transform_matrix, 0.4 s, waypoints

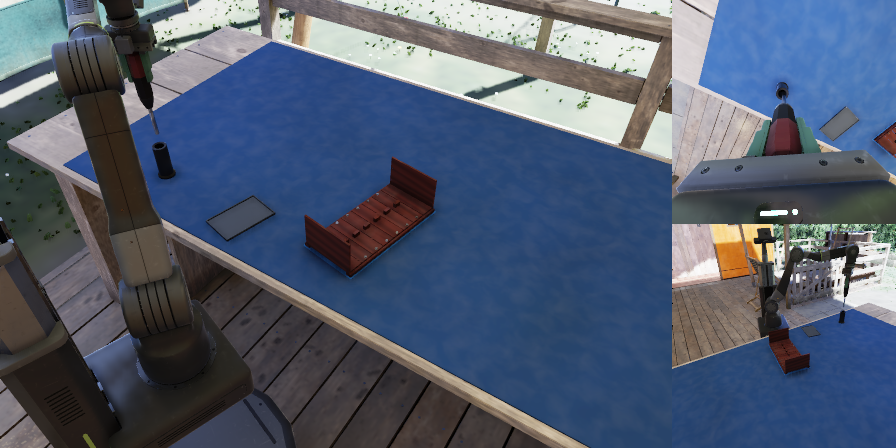R 295 521 300, 1 -2 -100, 78 -63 2, 34. Base. Camera -75 -755 958, 44 59 -68, 79 -61 -2
matrix: 0.629 0.777 0.009 0.295 0.777 -0.629 -0.019 0.521 -0.009 0.019 -1.000 0.300; gripper: 0.034
base: 0.000 0.000 0.000

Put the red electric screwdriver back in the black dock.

matrix: 0.550 0.835 0.010 0.294 0.835 -0.550 -0.020 0.524 -0.011 0.019 -1.000 0.260; gripper: 0.000
